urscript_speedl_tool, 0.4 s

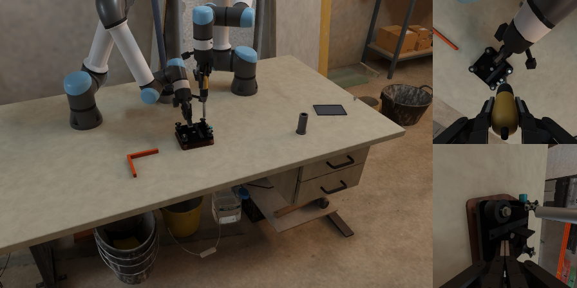R -111 895 1404, 24 69 -68, 23 -73 -65, 0. L -45 693 1402, 0 100 1, 44 -1 90, 34. Camera 1715, 1 59 81, 100 -1 0

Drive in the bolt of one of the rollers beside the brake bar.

speedl(in_tool([0.000, 0.000, 0.000, 0.00, 0.00, 0.00]), a=5) # right
rq_move(255) # right
speedl(in_tool([0.059, 0.043, 0.015, 0.00, 0.00, 0.00]), a=5) # left
rq_move(182) # left
